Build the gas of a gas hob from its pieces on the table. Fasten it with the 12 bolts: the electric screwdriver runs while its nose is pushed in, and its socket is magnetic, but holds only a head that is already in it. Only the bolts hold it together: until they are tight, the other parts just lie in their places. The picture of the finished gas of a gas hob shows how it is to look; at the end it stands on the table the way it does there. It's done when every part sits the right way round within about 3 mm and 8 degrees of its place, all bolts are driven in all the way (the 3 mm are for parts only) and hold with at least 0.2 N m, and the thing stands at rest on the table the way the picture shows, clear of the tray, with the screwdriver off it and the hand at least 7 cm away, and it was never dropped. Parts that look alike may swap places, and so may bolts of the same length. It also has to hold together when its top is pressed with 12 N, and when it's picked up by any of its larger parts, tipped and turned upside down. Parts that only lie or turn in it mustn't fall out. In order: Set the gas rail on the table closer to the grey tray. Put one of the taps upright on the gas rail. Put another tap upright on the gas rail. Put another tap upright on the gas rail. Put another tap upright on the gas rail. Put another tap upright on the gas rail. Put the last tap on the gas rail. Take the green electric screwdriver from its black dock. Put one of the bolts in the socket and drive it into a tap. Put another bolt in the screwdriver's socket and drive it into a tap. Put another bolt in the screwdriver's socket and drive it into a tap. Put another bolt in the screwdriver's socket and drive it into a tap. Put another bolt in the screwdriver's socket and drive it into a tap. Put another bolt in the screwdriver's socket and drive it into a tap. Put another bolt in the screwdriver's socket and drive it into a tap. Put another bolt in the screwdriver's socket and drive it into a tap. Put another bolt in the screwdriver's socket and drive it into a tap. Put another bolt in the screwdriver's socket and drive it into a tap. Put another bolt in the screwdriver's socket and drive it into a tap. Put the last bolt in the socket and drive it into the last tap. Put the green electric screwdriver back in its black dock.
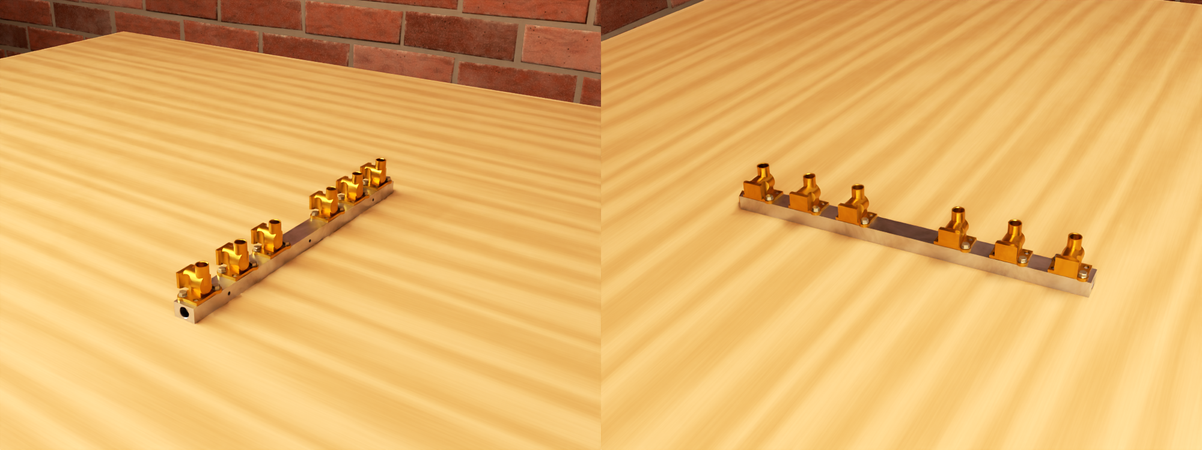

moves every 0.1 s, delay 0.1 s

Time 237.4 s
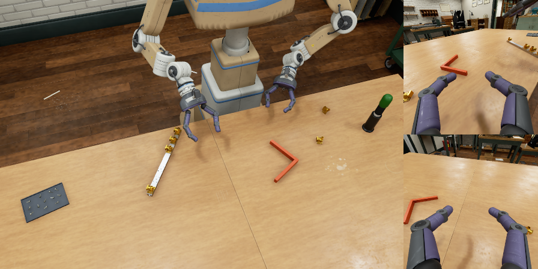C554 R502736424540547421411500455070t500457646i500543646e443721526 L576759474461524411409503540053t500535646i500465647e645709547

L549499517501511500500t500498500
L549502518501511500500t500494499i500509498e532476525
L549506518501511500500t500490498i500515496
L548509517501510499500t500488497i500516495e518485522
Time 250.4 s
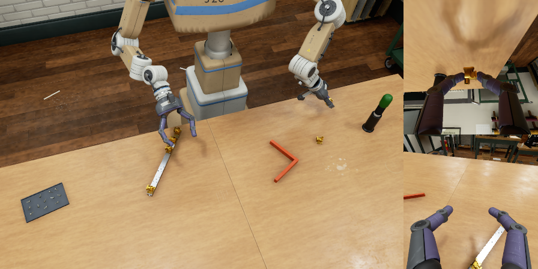C554 R481736419540547421411500455070t500457646i500543646e423721521 L632767488562577513479501598018t500517645i500482646e608675507

hold
hold
hold
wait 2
L500500501
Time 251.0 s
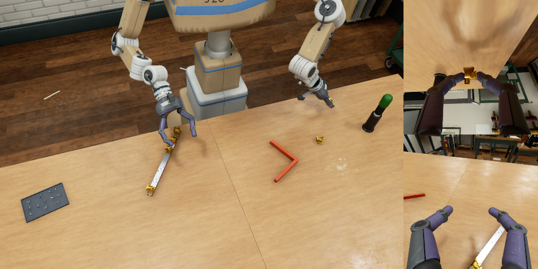C554 R481736419540547421411500455070t500457646i500543646e423721521 L632767488562577513479501598018t500517645i500482646e608675507

L501504501
L501510501
L501516501
L501517501
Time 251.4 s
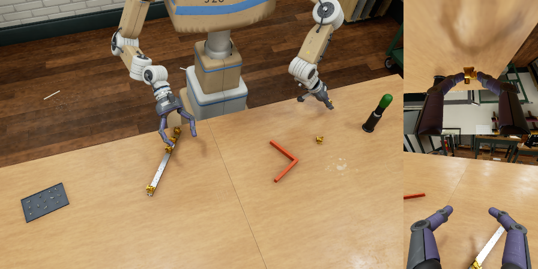C554 R481736419540547421411500455070t500457646i500543646e423721521 L632770488562577513479500598018t500517645i500482646e607677507

L500514502
L500509501
hold
hold
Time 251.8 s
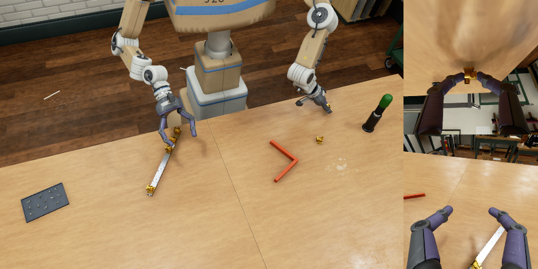C554 R481736419540547421411500455070t500457646i500543646e423721521 L632776487562577513479500598018t500517645i500482646e604682508

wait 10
L500499502
hold
hold
hold
hold
hold
L501500501
L501501501
L500503501
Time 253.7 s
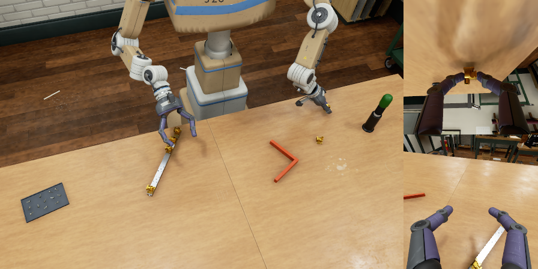C554 R481736419540547421411500455070t500457646i500543646e423721521 L632776487562577513479501598018t500517645i500482646e604683508

L500504501
L500503501500501500500
L500501501
hold
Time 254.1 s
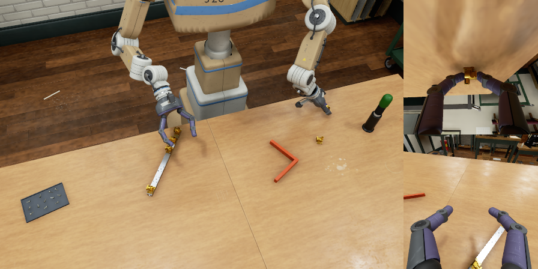C554 R481736419540547421411500455070t500457646i500543646e423721521 L632778487562577513479500598018t500517645i500482646e603684509

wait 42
Lt500495498i500507498
Lt500499500i500501500
Lt500502500i500498500
Lt500504500i500496500
Lt500507500i500494500
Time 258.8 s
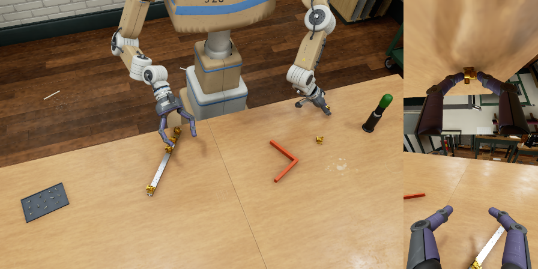C554 R481736419540547421411500455070t500457646i500543646e423721521 L632778487562577513479500598022t500519646i500480646e602684509

Lt500507500i500494500
Lt500504500i500497500
hold
hold
L501497502i500500501
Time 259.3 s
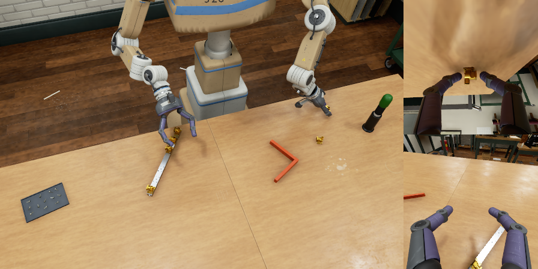C554 R481736419540547421411500455070t500457646i500543646e423721521 L632778487562577513479500598034t500526646i500475646e602684509

L501495502t500501501i500499501
L500494501
L499490501t500503500i500498500
L499483501499500501500t500502500
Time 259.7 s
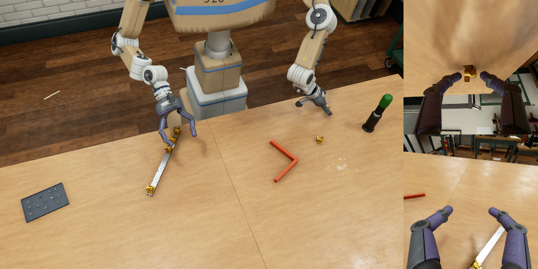C554 R481736419540547421411500455070t500457646i500543646e423721521 L632777487562577513479500598035t500526646i500474647e603683509

L500479502499500504500
L501480502498500510500i500499500
L504485503497499517500t500501500i500498500
L507492503495499525500e558471524
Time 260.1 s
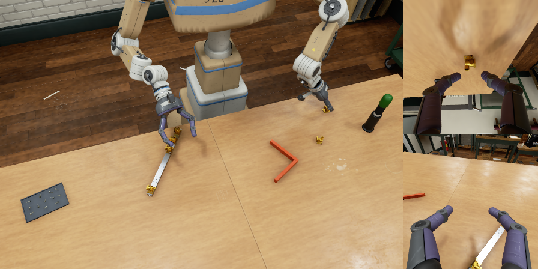C554 R481736419540547421411500455070t500457646i500543646e423721521 L632769487555583510480501598039t500528646i500473647e612676509

L510497504494499531500t500501500
L510500503493500533500
L511501503492500534500
L511502503492500535500
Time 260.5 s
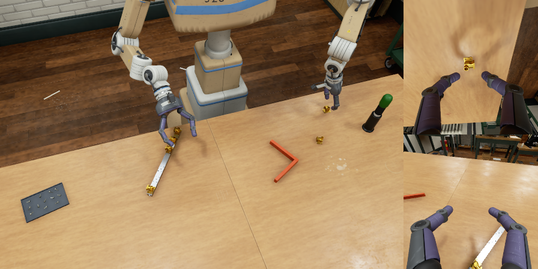C554 R481736419540547421411500455070t500457646i500543646e423721521 L634769488517599504479500598041t500529646i500471647e636666522

L512502504492500535500
L511503503492500534500
L511503503492499534500
L511504503492499533500e487529493
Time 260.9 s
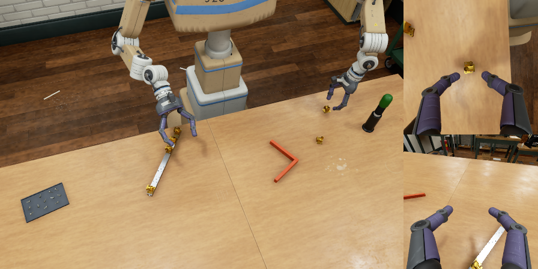C554 R481736419540547421411500455070t500457646i500543646e423721521 L637771489469595494478499598041t500529646i500471647e647669536

L509503503493499527500
L506501502494500519500
L502500502496501511500
hold
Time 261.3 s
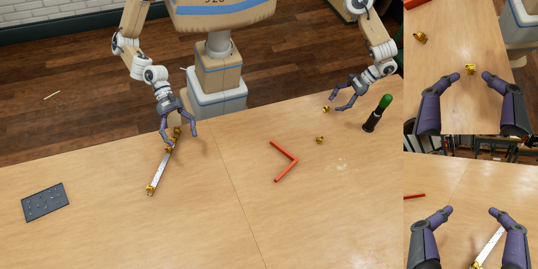C554 R481736419540547421411500455070t500457646i500543646e423721521 L640772489438578487478499597041t500529646i500471647e641681533

hold
hold
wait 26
L498499502
L496501501500499500500
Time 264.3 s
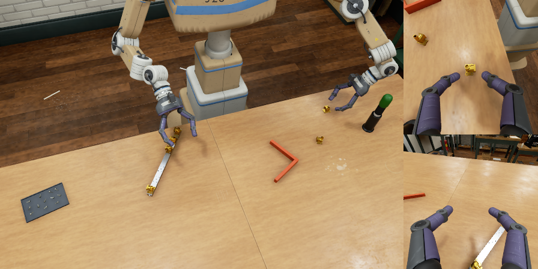C554 R481736419540547421411500455070t500457646i500543646e423721521 L640772489437576486478500598041t500529646i500471647e638685532

L494503501
L492505501500498500500
L491507500
L491508500
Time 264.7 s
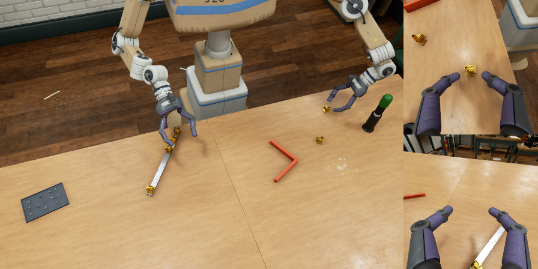C554 R481736419540547421411500455070t500457646i500543646e423721521 L639774489437576486477499597041t500529646i500471647e638686532

L491507500
L492506500
L494504500
L496501500500499500500
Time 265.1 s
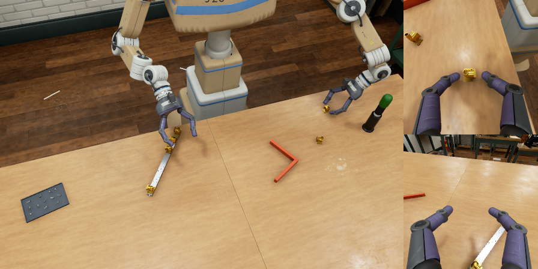C554 R481736419540547421411500455070t500457646i500543646e423721521 L635778488437576485476499597041t500529646i500471647e636688532

hold
L499499501
hold
hold
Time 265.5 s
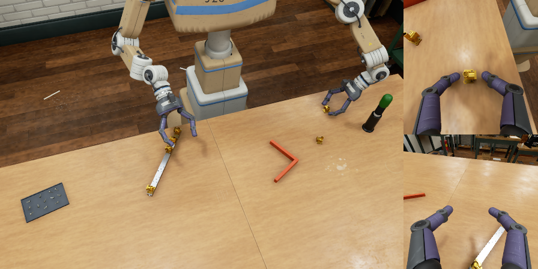C554 R481736419540547421411500455070t500457646i500543646e423721521 L635779488437576485475499597041t500529646i500471647e635689532

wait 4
Lt500495500i500505500
L498497502
Lt500495500i500505500
Lt500495500i500505500
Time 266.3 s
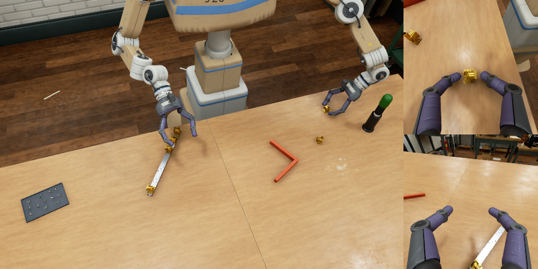C554 R481736419540547421411500455070t500457646i500543646e423721521 L635779488437576485476499597035t500526646i500474647e636689532

Lt500495500i500505500
Lt500495500i500505500
Lt500495500i500505500
Lt500495500i500506500
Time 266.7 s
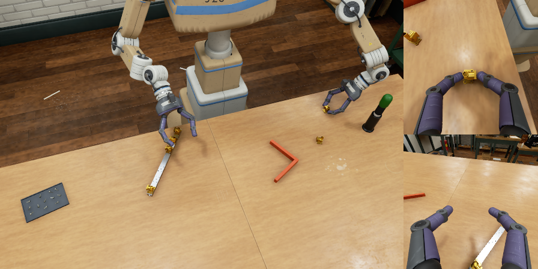C554 R481736419540547421411500455070t500457646i500543646e423721521 L635779488437576485476499597024t500520646i500479647e636689532

Lt500499500i500502500
Lt500496498i500508497
Lt500492496i500514494
Lt500488495i500517493
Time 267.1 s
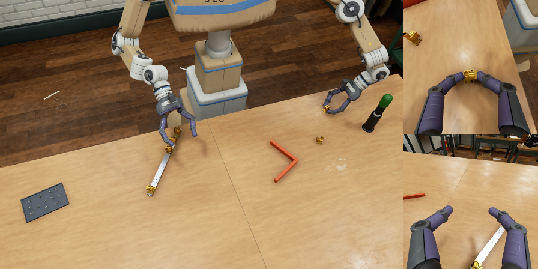C554 R481736419540547421411500455070t500457646i500543646e423721521 L635779488437576485476499597020t500518646i500481647e636689532

hold
hold
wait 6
L498497501
L498494501
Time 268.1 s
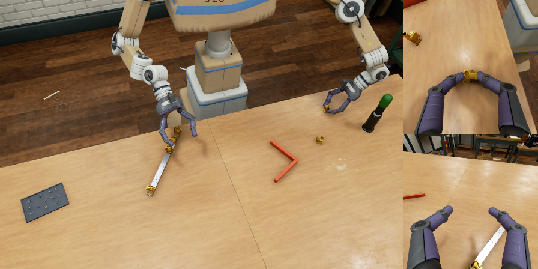C554 R481736419540547421411500455070t500457646i500543646e423721521 L635779488437576485476499597018t500517646i500482646e636689532

L496491500500499500500
L489486496500497500500
L480484490501494499500
L469482483501491498500
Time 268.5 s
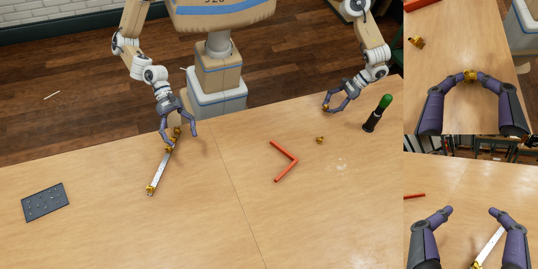C554 R481736419540547421411500455070t500457646i500543646e423721521 L632775486438576483472499596018t500517646i500482646e639685533

L461482478502489498500
L457481475501487498500e511495515
L455482473501486498500
L455483473500485498500
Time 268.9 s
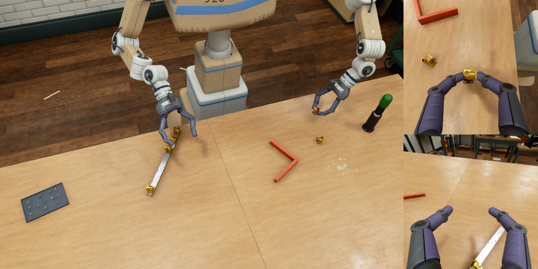C554 R481736419540547421411500455070t500457646i500543646e423721521 L617769477444579475457498590018t500517646i500482646e646681540

L454486473500485499500
L454488473500485499500
L454490473500485499500
L453492473500485500500e482509479
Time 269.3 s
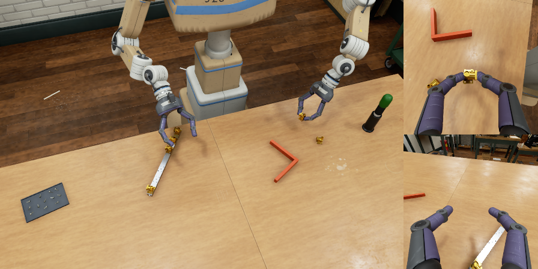C554 R481736419540547421411500455070t500457646i500543646e423721521 L598764465452580465439499579018t500517646i500482646e645683540

L454494473499485500500
L453495472499484500500
L454496473498485500500
L454498473498485500500e463522479
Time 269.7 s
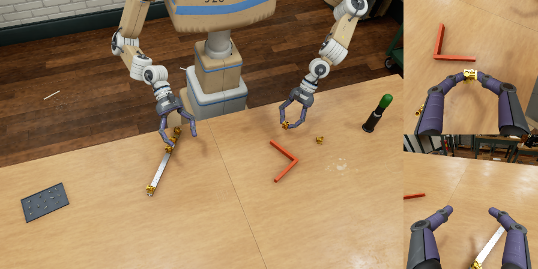C554 R481736419540547421411500455070t500457646i500543646e423721521 L579762454461580455423499564018t500517646i500482646e636687531

L453500473498485500500e455528483
L453502474498485501500e449530487
L453503474497485501500e444528490
L456505475497485501500e442524493
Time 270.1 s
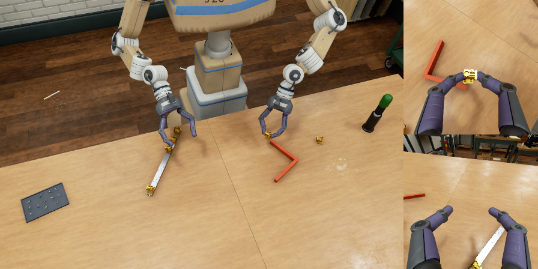C554 R481736419540547421411500455070t500457646i500543646e423721521 L560763442471579446412499547018t500517645i500482646e618697523

L463505478497487501500e447517494
L471504484498490500500
L482502490498494500500
L492500495498497500500
